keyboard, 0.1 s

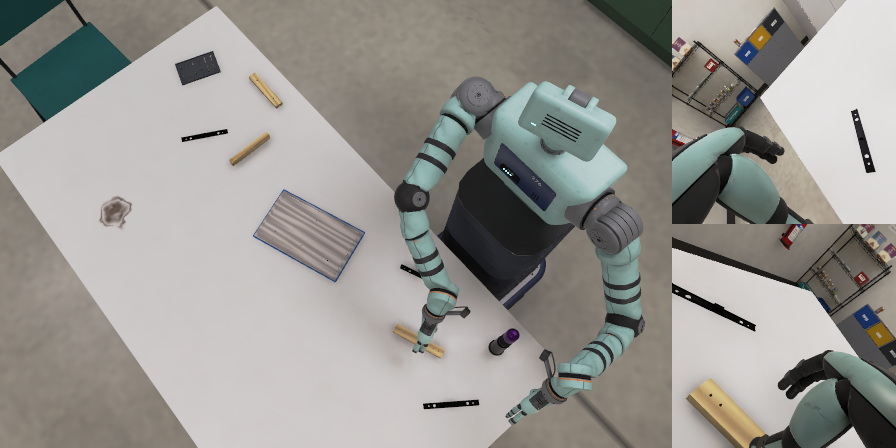R 178 1825 306, 0 100 0, -50 0 -86, 51, tips 13 7 104, 18 71 105, 3 71 105. L 413 1697 112, 0 100 0, 77 0 64, 81, tips 13 10 103, 18 -89 104, 3 -90 105. Base. Camera 1909, -4 94 34, 100 5 0

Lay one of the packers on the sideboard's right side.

R> a3 f16 w2 x10 index 0 -1 0
